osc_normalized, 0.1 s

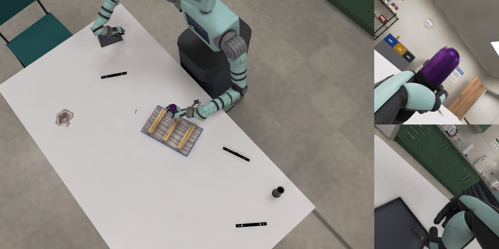R 383 -460 32, -8 2 -100, -97 21 8, 2, tips 14 29 91, 15 50 92, 5 37 62. L 500 186 186, 23 -97 12, -96 -25 -14, 0, tips 31 -52 87, 16 -28 62, 5 -27 61. Base. Camera 833 875 1909, -19 -29 -94, -76 65 -5

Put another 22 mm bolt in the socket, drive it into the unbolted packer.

[0.000, 0.000, 0.000, 0.000, 0.000, 0.000, 0.95, 0.000, 0.000, 0.000, 0.000, 0.000, 0.000, 0.000, 0.000, 0.000, 0.003, 0.002, 0.005, 0.000, 0.000, 0.000, 1.00, 0.000, 0.000, 0.000, 0.000, 0.000, 0.000, 0.000, 0.000, 0.000, 0.000, 0.000, 0.000]
